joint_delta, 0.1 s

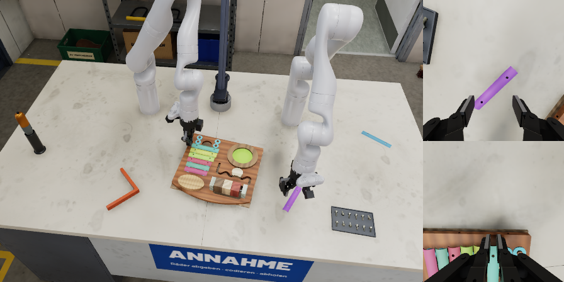R joints 72 32 33 131 -34 26 -112, 281 -105 51, 3 -4 -100, -98 17 -3, 10. L joints -1 36 -4 109 4 34 -20, 487 319 57, 0 0 -100, 27 -96 0, 64. Camera 1191 87 1103, -65 -7 -75, -11 99 0

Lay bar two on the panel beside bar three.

R514481523500521519488530
